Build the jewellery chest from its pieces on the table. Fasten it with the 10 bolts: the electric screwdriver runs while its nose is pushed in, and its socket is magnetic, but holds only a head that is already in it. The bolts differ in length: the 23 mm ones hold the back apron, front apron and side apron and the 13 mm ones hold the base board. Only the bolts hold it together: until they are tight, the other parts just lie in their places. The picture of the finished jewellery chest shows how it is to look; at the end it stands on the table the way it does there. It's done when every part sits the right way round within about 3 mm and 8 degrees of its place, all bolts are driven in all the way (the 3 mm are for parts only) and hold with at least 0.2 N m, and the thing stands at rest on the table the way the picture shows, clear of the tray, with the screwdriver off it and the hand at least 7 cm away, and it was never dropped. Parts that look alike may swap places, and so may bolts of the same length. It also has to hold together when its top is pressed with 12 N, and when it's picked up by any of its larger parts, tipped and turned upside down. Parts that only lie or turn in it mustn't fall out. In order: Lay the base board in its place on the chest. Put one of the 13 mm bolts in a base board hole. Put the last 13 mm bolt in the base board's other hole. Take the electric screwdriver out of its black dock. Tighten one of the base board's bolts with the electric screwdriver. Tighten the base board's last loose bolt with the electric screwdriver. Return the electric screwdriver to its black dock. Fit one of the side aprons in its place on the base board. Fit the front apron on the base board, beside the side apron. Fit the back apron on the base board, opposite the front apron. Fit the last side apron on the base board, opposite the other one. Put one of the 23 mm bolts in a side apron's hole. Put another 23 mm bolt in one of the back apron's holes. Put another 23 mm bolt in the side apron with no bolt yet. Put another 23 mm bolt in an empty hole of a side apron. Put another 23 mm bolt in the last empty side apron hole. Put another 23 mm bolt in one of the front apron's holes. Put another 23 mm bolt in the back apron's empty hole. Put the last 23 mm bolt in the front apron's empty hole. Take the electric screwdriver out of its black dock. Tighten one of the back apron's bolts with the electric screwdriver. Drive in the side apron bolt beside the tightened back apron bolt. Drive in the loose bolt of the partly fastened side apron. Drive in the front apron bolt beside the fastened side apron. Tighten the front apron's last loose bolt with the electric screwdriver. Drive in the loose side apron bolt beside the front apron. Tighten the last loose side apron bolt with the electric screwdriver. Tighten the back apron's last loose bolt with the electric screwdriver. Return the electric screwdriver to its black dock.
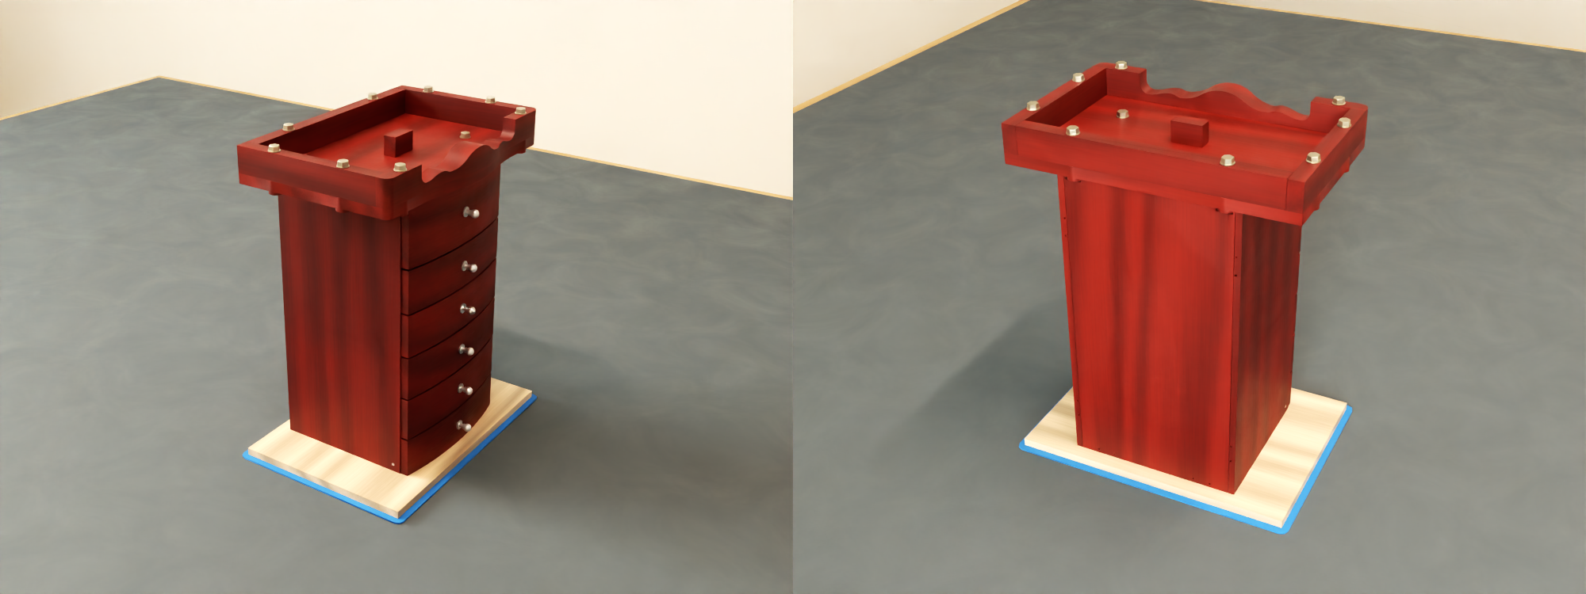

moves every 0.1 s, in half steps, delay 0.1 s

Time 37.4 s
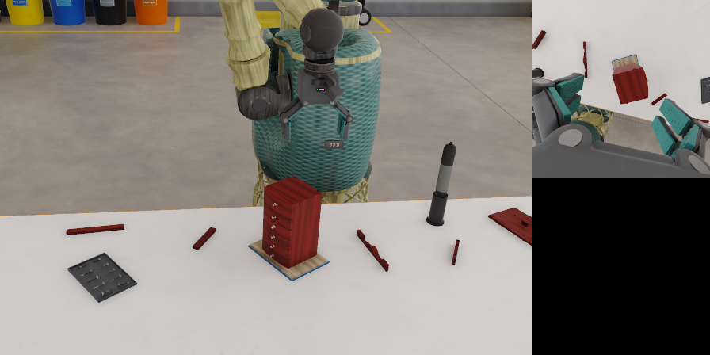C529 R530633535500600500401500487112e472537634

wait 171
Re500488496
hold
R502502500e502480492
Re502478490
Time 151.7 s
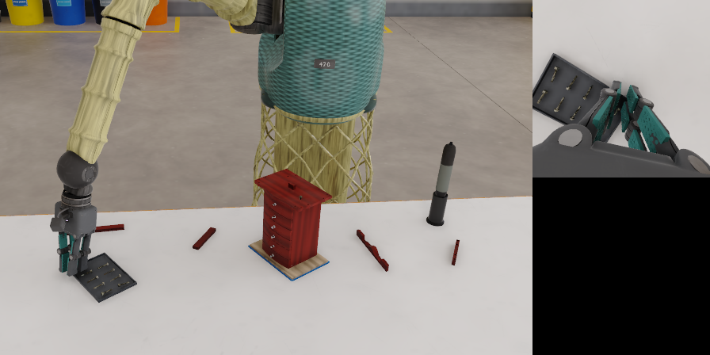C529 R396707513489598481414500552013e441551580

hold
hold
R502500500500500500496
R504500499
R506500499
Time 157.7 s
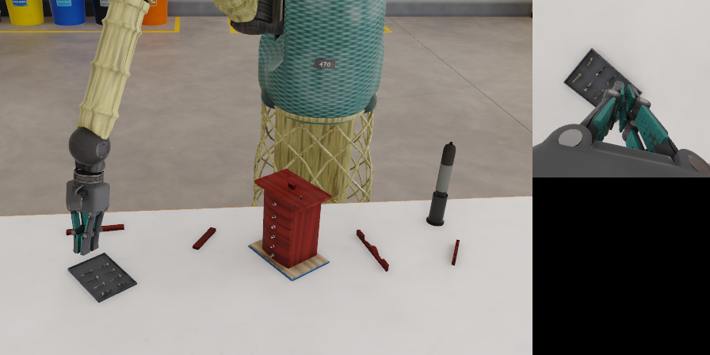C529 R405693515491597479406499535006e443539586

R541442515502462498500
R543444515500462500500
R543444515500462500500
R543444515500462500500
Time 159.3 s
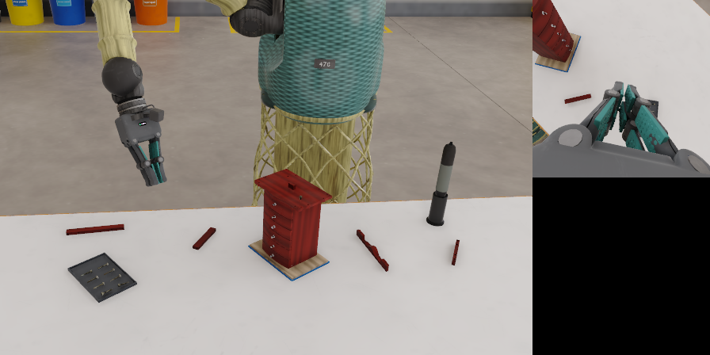C529 R444657528534585459422501437006e404523634

R554490519484470480500
R554492519484470478500
R554494519484470478500
R552498520486470478500
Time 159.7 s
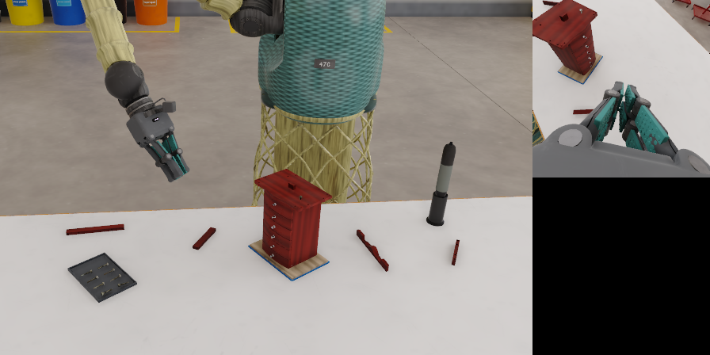C529 R456654532555573460439502421006e385541644

R554500521488472476500
R561498522487476472500
R567498525487482470500
R572500528486490466500e472598513
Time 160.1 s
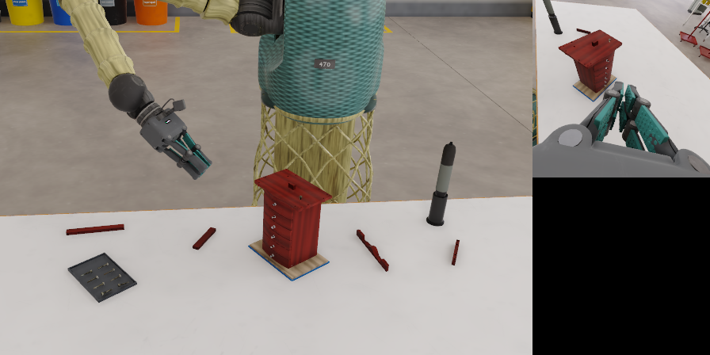C529 R468654537574558465456503410006e373564650

R571500526486496466500e479582508
R567498523487498470500e485574505
R563498522489500471500e490568500
R556500521491500473500
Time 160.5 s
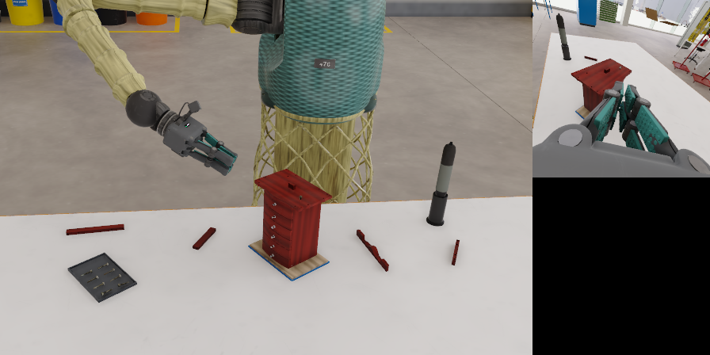C529 R483653542586537464460503409006e369581651

R545500517492500477500
R541502515492500479500
R543502517492502479500
R543500517493502481500
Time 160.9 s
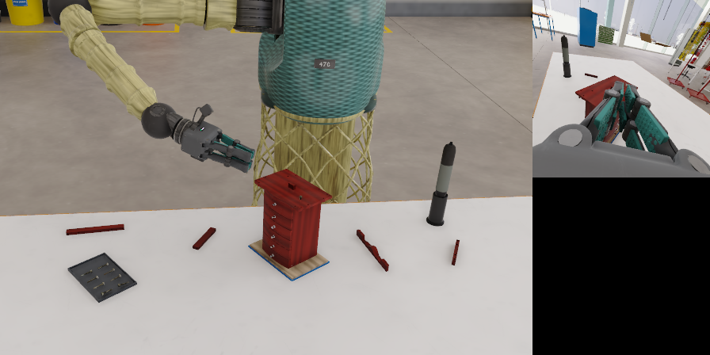C529 R493653545590520462460504408006e367594651

R543500515493500481500
R543500517492500479500
R545502517494500479500
R554504519495500481500
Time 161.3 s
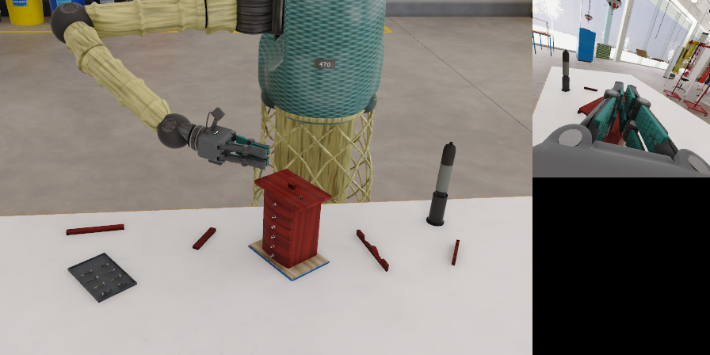C529 R502653549592505461461504408006e368605649

R561508522493500483500
R550516520496502489500
R533520513
R515518507500500498500
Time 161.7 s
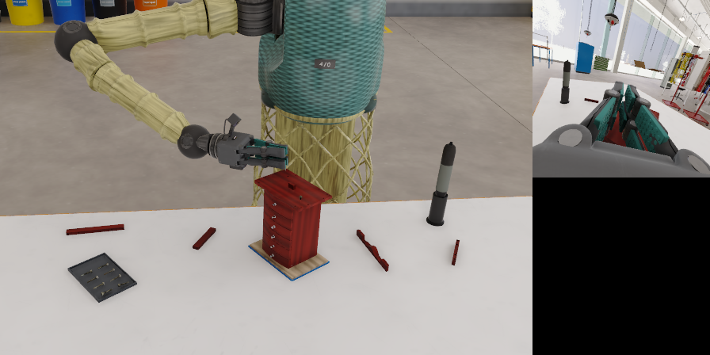C529 R513655553592494460461505408006e370616645

R505516503
hold
hold
hold
